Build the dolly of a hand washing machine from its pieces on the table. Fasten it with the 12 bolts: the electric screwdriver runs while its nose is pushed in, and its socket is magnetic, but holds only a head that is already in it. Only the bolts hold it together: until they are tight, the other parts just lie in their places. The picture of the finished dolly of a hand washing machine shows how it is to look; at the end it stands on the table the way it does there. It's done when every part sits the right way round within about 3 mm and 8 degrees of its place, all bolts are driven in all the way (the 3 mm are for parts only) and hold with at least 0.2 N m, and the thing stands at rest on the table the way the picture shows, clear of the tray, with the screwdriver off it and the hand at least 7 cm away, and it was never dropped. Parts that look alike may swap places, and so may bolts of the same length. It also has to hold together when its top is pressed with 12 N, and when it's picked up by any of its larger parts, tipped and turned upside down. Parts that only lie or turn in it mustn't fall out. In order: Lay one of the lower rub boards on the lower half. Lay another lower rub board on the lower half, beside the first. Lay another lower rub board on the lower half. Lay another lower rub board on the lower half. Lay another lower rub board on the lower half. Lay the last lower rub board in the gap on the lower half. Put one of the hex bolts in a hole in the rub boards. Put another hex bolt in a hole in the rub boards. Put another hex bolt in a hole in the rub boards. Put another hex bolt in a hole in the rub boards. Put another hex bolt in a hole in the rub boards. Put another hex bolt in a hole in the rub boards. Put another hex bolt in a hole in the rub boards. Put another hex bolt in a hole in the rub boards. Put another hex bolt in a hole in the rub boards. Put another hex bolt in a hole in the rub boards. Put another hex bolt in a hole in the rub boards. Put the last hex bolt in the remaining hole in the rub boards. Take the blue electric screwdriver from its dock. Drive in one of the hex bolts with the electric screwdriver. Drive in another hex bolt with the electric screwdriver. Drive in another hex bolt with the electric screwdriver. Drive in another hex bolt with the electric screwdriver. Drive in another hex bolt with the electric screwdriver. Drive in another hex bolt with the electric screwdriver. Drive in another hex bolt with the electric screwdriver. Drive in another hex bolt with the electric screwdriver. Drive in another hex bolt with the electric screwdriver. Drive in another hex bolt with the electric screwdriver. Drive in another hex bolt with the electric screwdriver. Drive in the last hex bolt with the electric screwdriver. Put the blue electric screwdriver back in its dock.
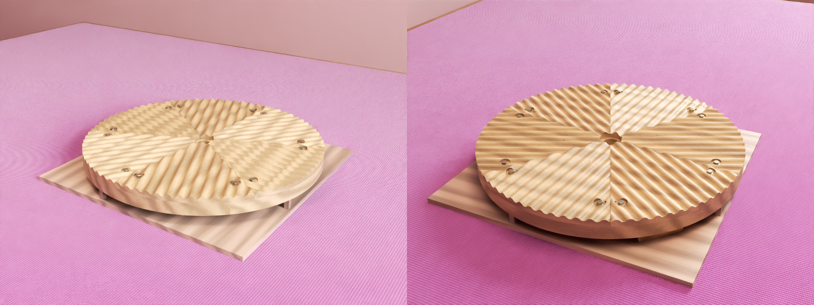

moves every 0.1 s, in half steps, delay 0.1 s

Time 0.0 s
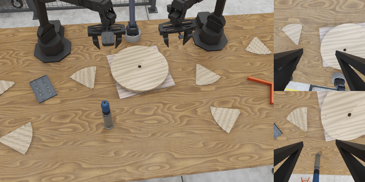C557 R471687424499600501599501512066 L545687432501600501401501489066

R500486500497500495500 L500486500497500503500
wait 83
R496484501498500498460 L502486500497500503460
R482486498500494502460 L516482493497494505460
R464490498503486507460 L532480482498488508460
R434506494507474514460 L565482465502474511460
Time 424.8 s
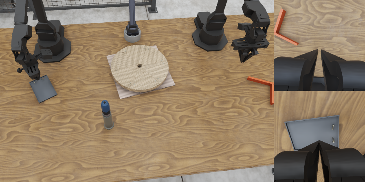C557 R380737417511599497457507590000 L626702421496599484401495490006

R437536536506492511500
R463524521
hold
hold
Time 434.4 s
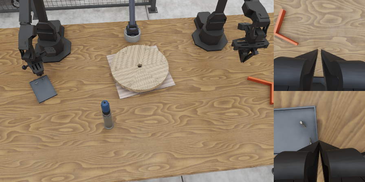C557 R381746429506600501454501589000 L626702421496599484401495490006

R502500488498500502500
R506498483
R506496481496500501500
R507494477
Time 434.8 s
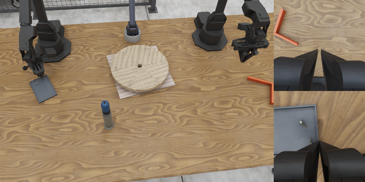C557 R381747429505600502454501589000 L626702421496599484401495490006

R505494477
R507494475
R507494477
R508494479498500500500
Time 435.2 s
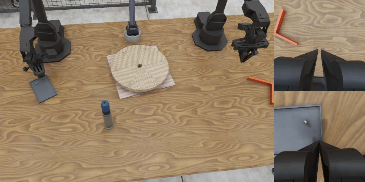C557 R382747427505600501454501589000 L626702421496599484401495490006

R506494481
R506490483
R503482484496500499500
R501472488
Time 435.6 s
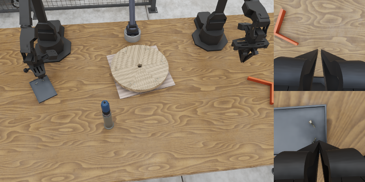C557 R383747425505600502454501589000 L626702421496599484401495490006

R497462493
R495458495
R495460495494498501500
R495468493
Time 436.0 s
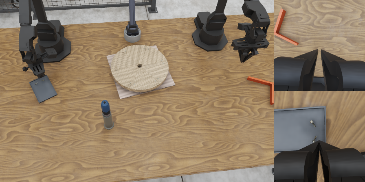C557 R383743426506600502454501589000 L626702421496599484401495490006

hold
hold
hold
R498488489
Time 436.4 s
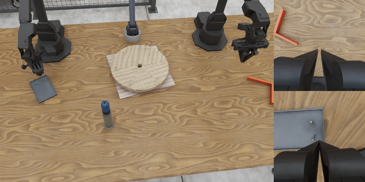C557 R383741426506600502453501588000 L626702421496599484401495490006

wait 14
R500486492497502503514
R501482496502508509510
R505478503508516520500
R509478508513526533500
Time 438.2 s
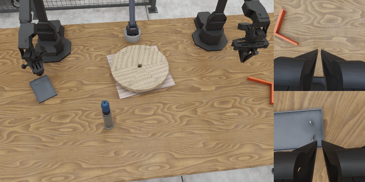C557 R383740427503600503456498590010 L626702421496599484401495490006

R511484506508532549500
R510492500500536559500
R510504492489534563500
R510514482477530562500
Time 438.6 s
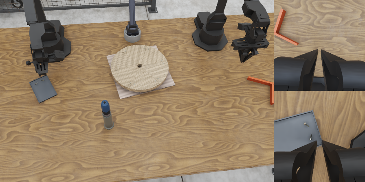C557 R384739429479597510479485597010 L626702421496599484401495490006

R509520477472520553500
R509518475473512539500
R506514481480504524500
hold
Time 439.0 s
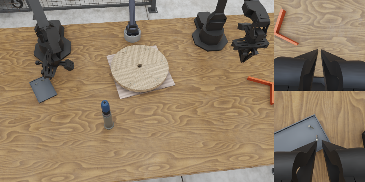C557 R386742426452588501496497600010 L626702421496599484401495490006

hold
hold
R500500498498500502500
hold
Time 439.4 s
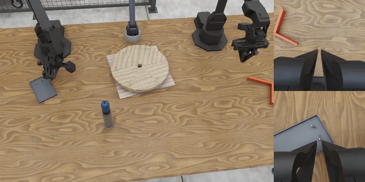C557 R386743425451587499496498600010 L626702421496599484401495490006

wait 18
R498500498
R493504496500498502500
R484508497499500504500
R477514495499504504500
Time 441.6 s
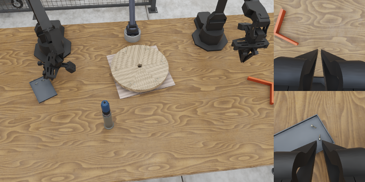C557 R386743425450587499496499600010 L626702421496599484401495490006

R474518497500506502500
R478518495
R486516497
R492514498500502500500
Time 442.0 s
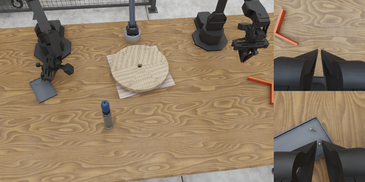C557 R383746425449586501498498600010 L626702421496599484401495490006

R496512499
R498510500
hold
hold
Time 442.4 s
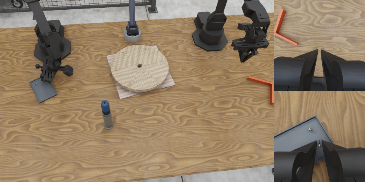C557 R382748425449586501499498600010 L626702421496599484401495490006

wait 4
R498502500498500500490
hold
hold
hold
R500502502500500500500
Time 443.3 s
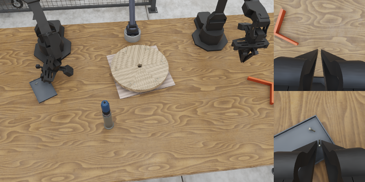C557 R382748424449586500499499600006 L626702421496599484401495490006

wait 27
R500498500
R505488495498500498500
R512472490497500495500
R533454491496498489500
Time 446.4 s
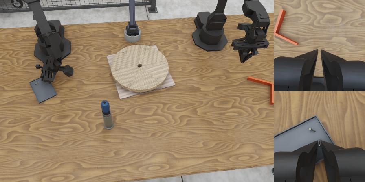C557 R382748425448586501499498600006 L626702421496599484401495490006

R559438490496494481500
R593434495498490469500
R620436503502488462500
R639442509503488456500
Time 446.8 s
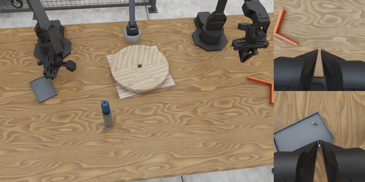C557 R391740425457591500495497600006 L626702421496599484401495490006

R649446513504488454500
R654450518504486452500
R655452523504486452500
R653458530506486452500
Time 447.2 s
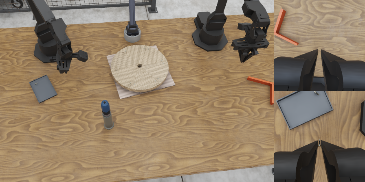C557 R416733428483598503485495599006 L626702421496599484401495490006

R651464538508488455500
R650470544508488455500
R651474548508488455500
R651476550508488455500
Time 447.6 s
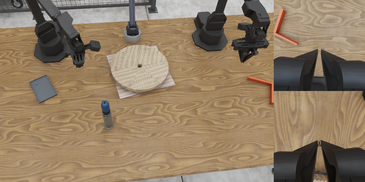C557 R439729436505600508478494597006 L626702421496599484401495490006

R648476554510488455500
R643476559510490455500
R640476562510490455500
R637478568511492457500
